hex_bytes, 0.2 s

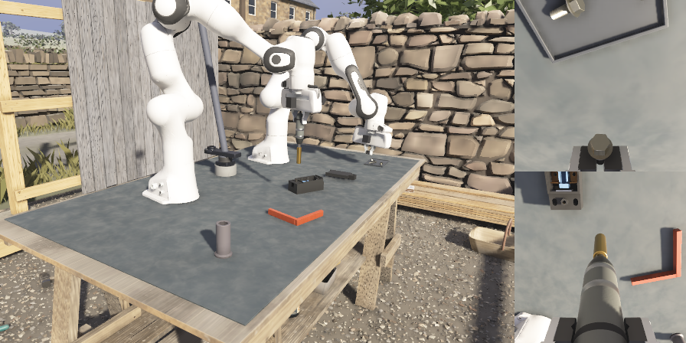R 158 189 1404, 1 100 -1, 49 -1 -87, 31. L 562 410 1890, -13 99 -8, 64 2 -77, 5. Camera 490, 0 27 96, 100 -2 0

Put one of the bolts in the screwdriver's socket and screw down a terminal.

801800800800800800FFF5EC88681C8546D14BCFFC
